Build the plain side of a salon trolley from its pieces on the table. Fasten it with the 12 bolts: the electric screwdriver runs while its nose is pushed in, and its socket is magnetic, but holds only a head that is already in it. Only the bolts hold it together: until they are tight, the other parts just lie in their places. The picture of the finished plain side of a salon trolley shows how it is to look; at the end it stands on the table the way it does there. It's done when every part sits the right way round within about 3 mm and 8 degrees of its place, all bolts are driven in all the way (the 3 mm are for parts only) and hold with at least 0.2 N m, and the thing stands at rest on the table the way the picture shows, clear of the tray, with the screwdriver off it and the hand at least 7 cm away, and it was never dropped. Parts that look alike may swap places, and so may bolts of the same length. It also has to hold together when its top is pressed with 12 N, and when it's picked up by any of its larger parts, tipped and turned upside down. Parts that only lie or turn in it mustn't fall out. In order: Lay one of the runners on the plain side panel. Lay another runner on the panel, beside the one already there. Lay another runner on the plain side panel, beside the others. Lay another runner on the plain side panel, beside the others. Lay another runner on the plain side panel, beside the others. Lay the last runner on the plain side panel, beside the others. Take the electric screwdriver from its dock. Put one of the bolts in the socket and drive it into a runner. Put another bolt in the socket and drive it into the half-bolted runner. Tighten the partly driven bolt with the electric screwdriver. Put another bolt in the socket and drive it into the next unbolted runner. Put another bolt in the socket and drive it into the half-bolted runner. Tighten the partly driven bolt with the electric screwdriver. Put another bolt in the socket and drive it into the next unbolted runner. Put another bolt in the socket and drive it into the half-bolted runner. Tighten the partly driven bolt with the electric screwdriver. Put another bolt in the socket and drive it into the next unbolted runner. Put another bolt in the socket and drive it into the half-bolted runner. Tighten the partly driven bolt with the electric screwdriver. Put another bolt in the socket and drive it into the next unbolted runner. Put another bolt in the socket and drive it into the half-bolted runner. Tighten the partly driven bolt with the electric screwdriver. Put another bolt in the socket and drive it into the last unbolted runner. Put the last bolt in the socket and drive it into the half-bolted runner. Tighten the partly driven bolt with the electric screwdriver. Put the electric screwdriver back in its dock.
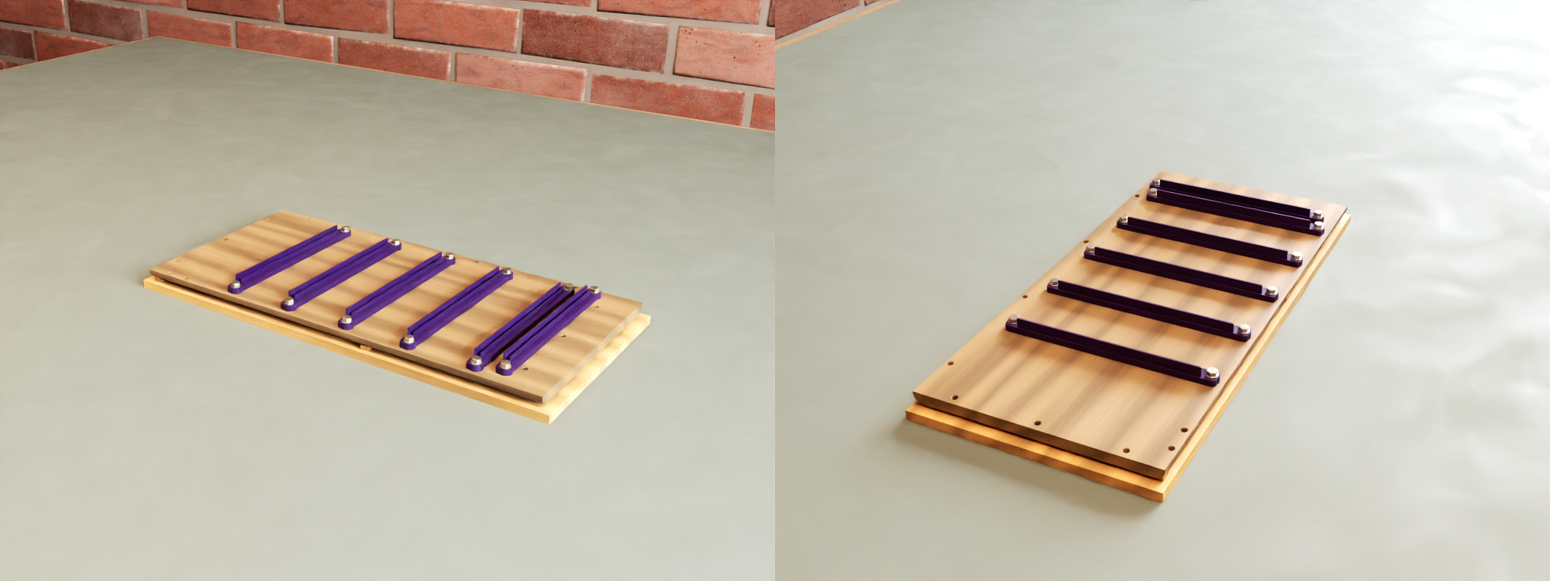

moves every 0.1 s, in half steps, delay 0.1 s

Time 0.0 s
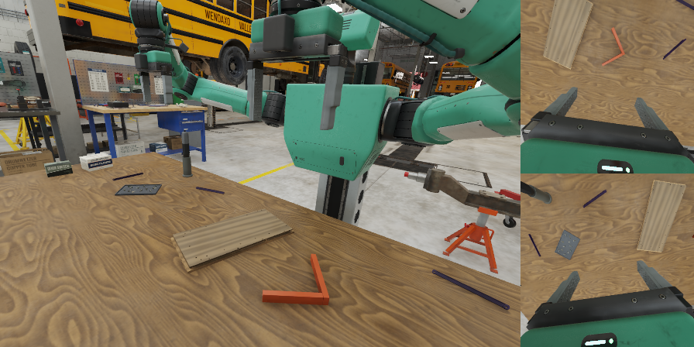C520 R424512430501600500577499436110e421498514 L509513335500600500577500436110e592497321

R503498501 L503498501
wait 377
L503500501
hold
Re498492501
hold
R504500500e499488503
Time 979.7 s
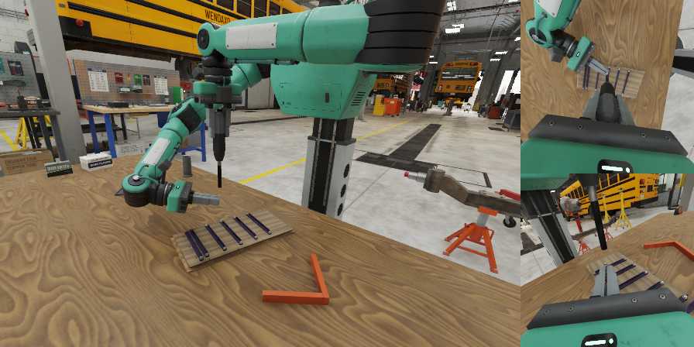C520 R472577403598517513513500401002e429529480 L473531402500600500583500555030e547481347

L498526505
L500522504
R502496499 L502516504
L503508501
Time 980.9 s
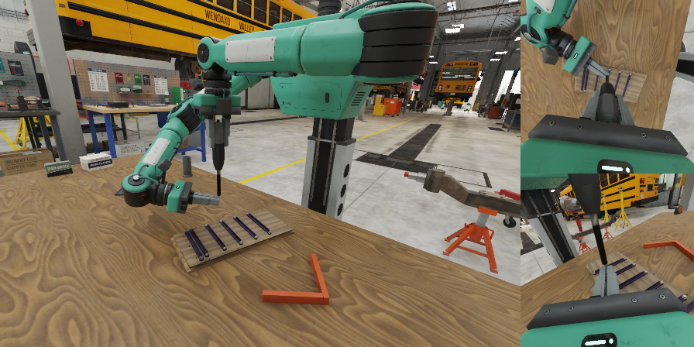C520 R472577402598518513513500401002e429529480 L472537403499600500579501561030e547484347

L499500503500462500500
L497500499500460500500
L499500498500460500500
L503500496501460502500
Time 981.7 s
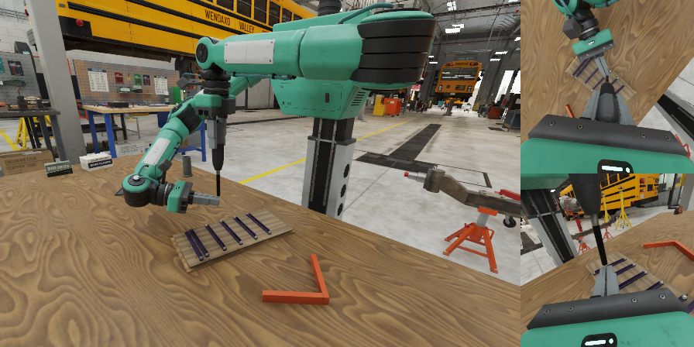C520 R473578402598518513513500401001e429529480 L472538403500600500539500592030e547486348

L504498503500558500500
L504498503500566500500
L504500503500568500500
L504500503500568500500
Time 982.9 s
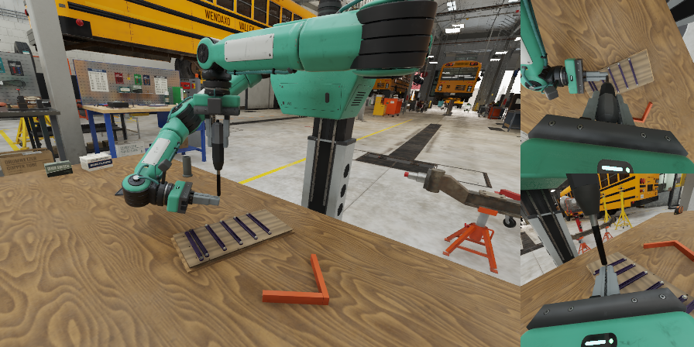C520 R472577403598517513513500401002e429529480 L472538403500600499600500500030e546482347

L503500501500478500500
hold
hold
hold
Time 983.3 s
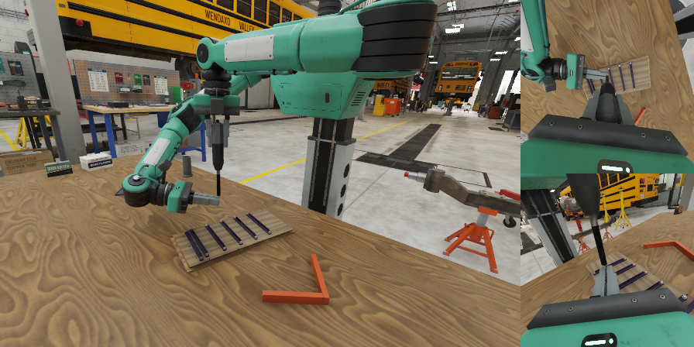C520 R473577402598517513513500401002e429529480 L472538403500600500599500514030e546482347

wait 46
L503494501500496500500
L503482501500490500500
L503470501500476500500
L504464498500452500500
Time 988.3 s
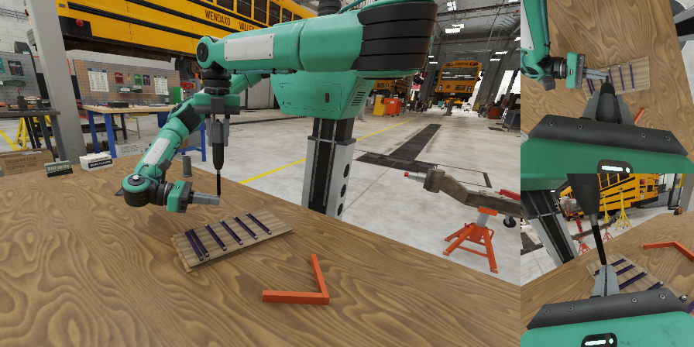C520 R472577402598517513513500401002e429529480 L472536403500600500598500518030e546482347

L504468498498442501500
L504476498498456501500
L503484501500474500500
hold
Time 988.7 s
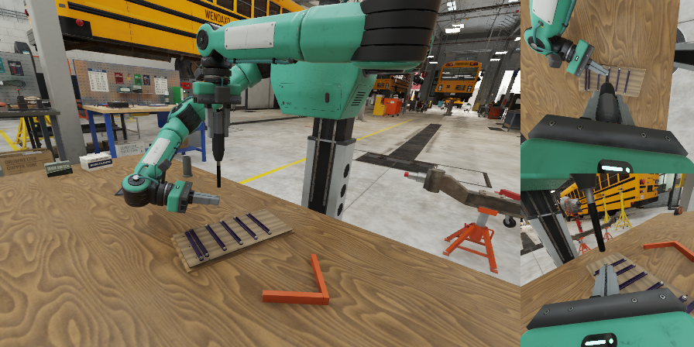C520 R472577402598517513513500401002e429529480 L472531403500600499586501551030e546479347

hold
hold
hold
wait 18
L503506501
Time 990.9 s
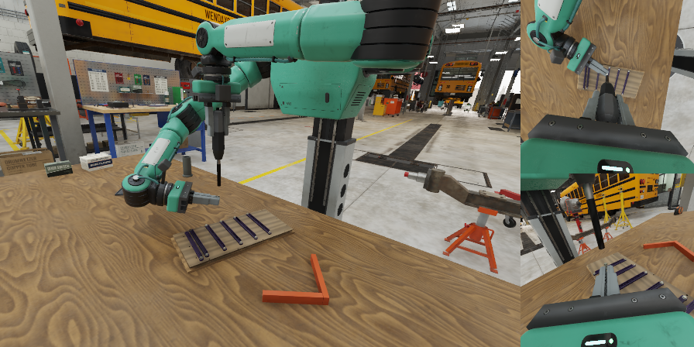C520 R472577402598517513513500401002e429529480 L472530403500600500584500555030e546479347

L503522501
L503530501
L503526501
L503518501
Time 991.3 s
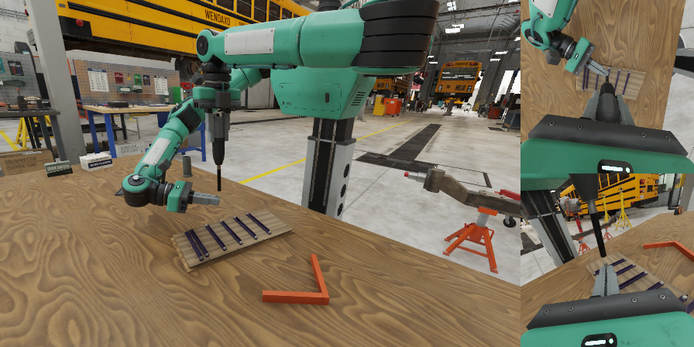C520 R472577402598517513513500401002e429529480 L472535403500600500584500555030e546482347

L503508501
L503500501
L502498499
hold
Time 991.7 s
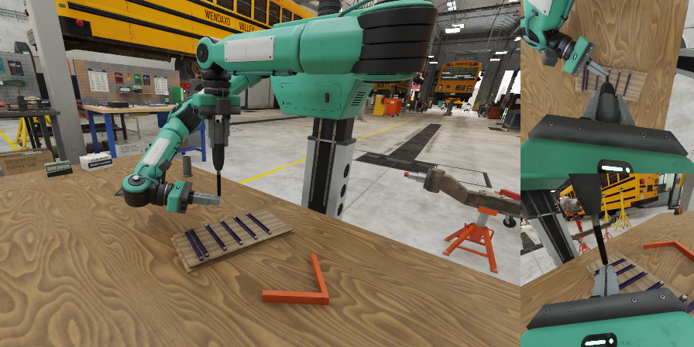C520 R472577402598517513513500401002e429529480 L472538403500600499584500555030e547483347

L505496497
L507496501498494501500
L506498504498486501500
L504498505500478500500
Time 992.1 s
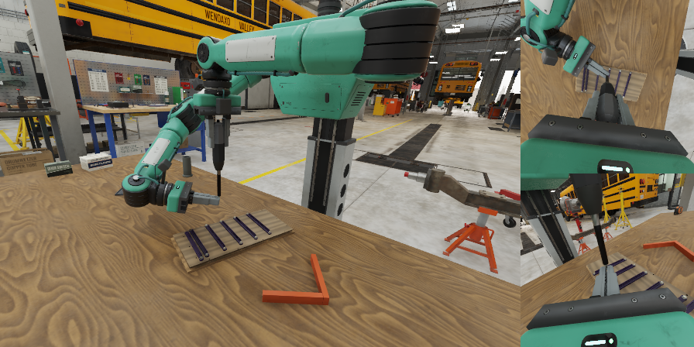C520 R473577402598517513513500401002e429529480 L473538403499600499582501558030e547483347

L499498503502470499500
L498498501501464497500
L498498501500462500500
L502498499500460500500
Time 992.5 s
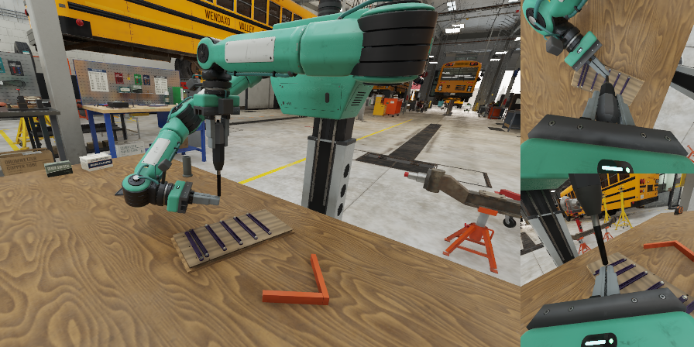C520 R472577403598517513513500401002e429529480 L472538403500600499568500573030e546484347

L503496496501460502500
L505496496501464502500
L504496498498472501500
L503496501498498501500
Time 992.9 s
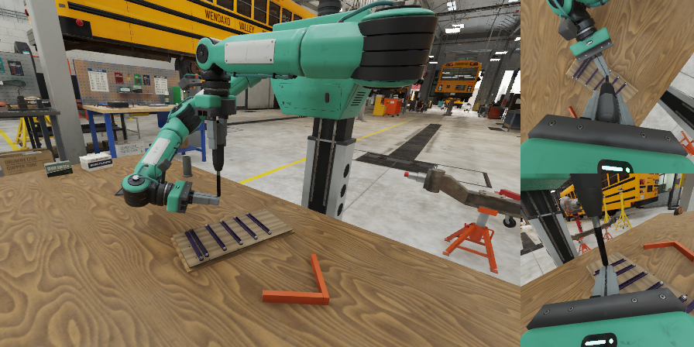C520 R472577402598517513513500401001e429529480 L472538402500600500541500591030e547485347

L504496503498534501500
L504496503498556501500
L503496501498564501500
L503496501498568501500
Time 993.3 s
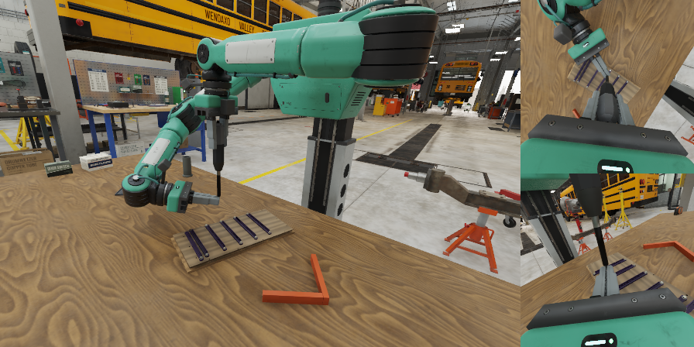C520 R472577402598517513513500401001e429529480 L472538403499600500560501580030e547484347

L503496501498568501500
L503496501500568500500
L503496501499568498500
L505496502500566500500
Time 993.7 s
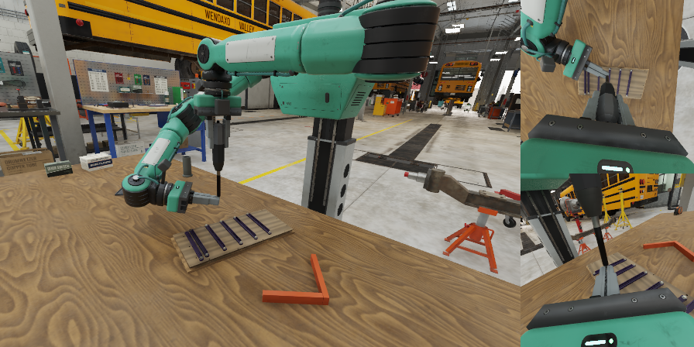C520 R472577402598517513513500401001e429529480 L472538403499600500594501533030e547482347

L505496502500560500500
R503498501500500500500 L505496502500538500500
L503496501499506498500
L503496501499484498500
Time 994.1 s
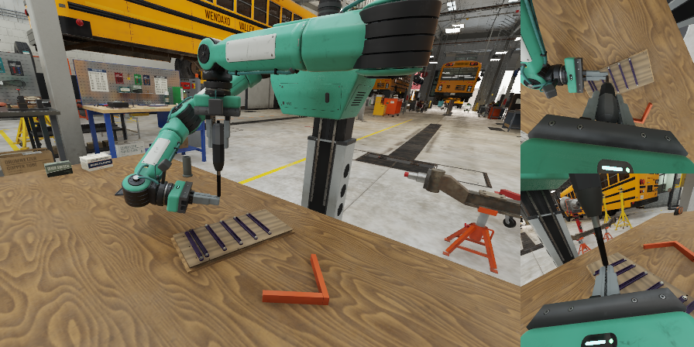C520 R473577403598517513513500401001e429529480 L473538403499600500600501499030e547481347

L503498501500472500500
L503498501500478500500
L503498501500490500500
hold
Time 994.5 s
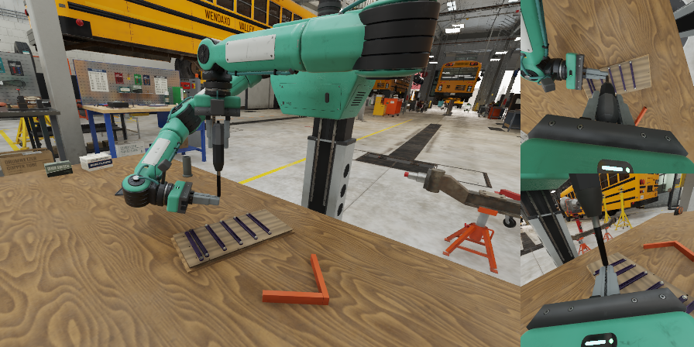C520 R472577402598517513513500401002e429529480 L472538403499600500599501514030e547482347

hold
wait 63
R503498501500500500514
hold
L503496501
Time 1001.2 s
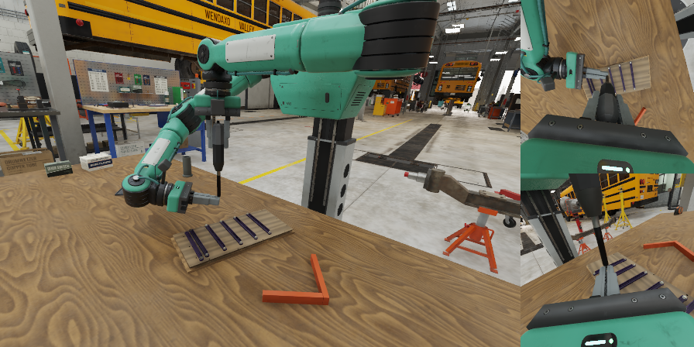C520 R472577402598517513513500401005e429529480 L472538403499600500599501515030e547482347

hold
hold
hold
R494496501
R475494499
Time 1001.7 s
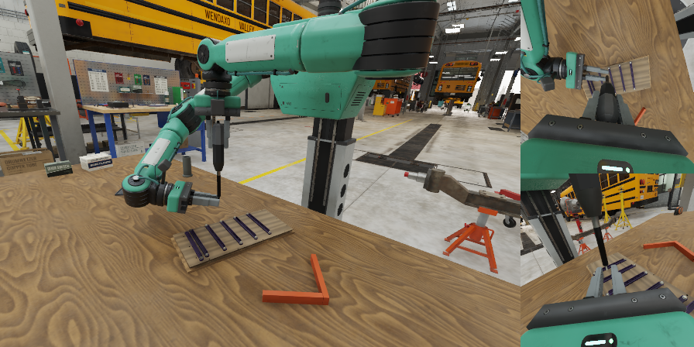C520 R472577402598517513513500401016e429529480 L472538403499600500599501515030e547482347

R451492495
R429486492
R433488494503510505500
R468502507506526517500
